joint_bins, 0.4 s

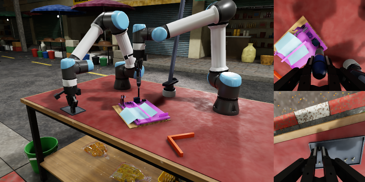R joints -3 27 107 134 90 11, 644 -317 30, 0 0 -100, -25 -97 0, 12. L joints 52 9 100 109 90 -17, 288 -85 217, 1 0 -100, -93 -36 -1, 29. Camera 1262 600 482, -77 -55 -31, -58 81 0

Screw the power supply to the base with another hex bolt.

128 128 128 128 128 128 2 128 128 130 130 128 128 0
